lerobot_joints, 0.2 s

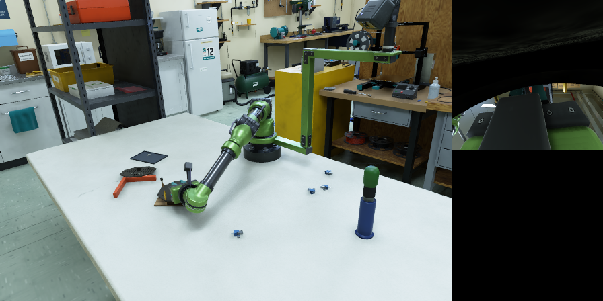R joints -39 82 -34 46 -74 132 -102, 466 50 47, -25 -94 -23, 97 -25 -1, 20. Camera 946 965 590, -56 -73 -38, -77 63 -6
{"j1.pos": -39.0, "j2.pos": 82.3, "j3.pos": -33.7, "j4.pos": 46.4, "j5.pos": -73.6, "j6.pos": 132.1, "j7.pos": -102.1, "grip.pos": 22}

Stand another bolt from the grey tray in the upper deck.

{"j1.pos": -36.7, "j2.pos": 71.3, "j3.pos": -25.6, "j4.pos": 56.0, "j5.pos": -64.4, "j6.pos": 118.0, "j7.pos": -90.0, "grip.pos": 22}
